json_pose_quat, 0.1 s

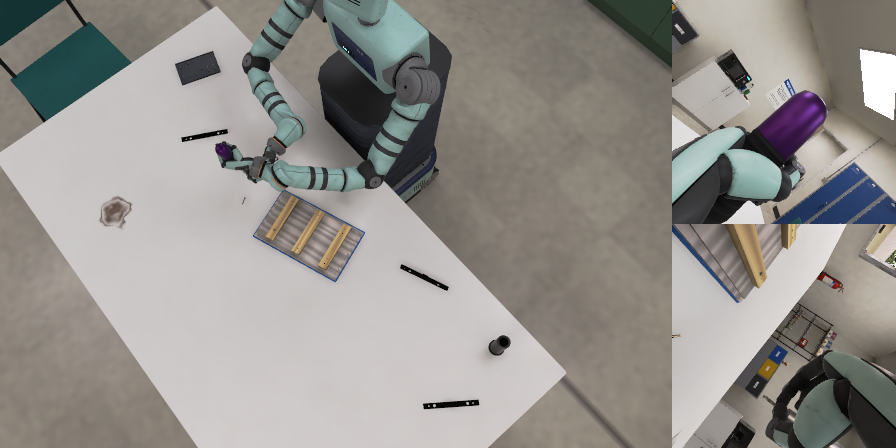R 583 18 161, 81 -51 -29, 53 84 -1, 0, tips 15 34 91, 16 45 92, 6 36 59. L 603 -26 335, -11 -96 27, -99 12 0, 0, tips 31 -52 88, 16 -28 64, 5 -27 62. Base. Camera 833 875 1909, -19 -29 -94, -76 65 -5
{"right": {"position": [0.583, 0.018, 0.161], "rotation": [0.571, 0.221, 0.772, -0.169], "gripper": 0.000, "thumb": [0.015, 0.034, 0.091], "index": [0.016, 0.045, 0.092], "middle": [0.006, 0.036, 0.059]}, "left": {"position": [0.603, -0.026, 0.335], "rotation": [0.596, 0.403, -0.451, 0.528], "gripper": 0.000, "thumb": [0.031, -0.052, 0.088], "index": [0.016, -0.028, 0.064], "middle": [0.005, -0.027, 0.062]}, "base": [0.000, 0.000, 0.000]}

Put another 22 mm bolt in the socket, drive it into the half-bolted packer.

{"right": {"position": [0.583, 0.018, 0.162], "thumb": [0.015, 0.035, 0.090], "index": [0.017, 0.042, 0.090]}, "left": {"position": [0.603, -0.027, 0.334], "rotation": [0.594, 0.404, -0.453, 0.527], "thumb": [0.028, -0.063, 0.080], "index": [0.017, -0.038, 0.041], "middle": [0.005, -0.037, 0.043]}}
